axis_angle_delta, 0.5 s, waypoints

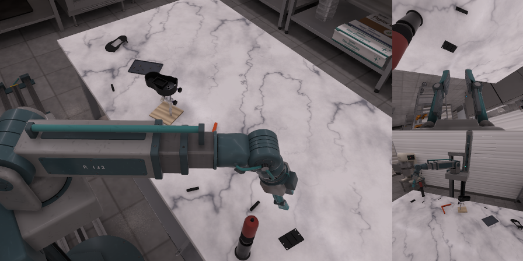R 562 -361 222, 34 -22 -91, 83 52 19, 33. Base. Camera 141 -568 972, 36 54 -76, 83 -56 0

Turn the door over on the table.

position: 1.1 -1.4 -0.9; rotation: -0.50 0.46 0.73 49.9; gripper: 3.3
base: 0.0 0.1 0.0
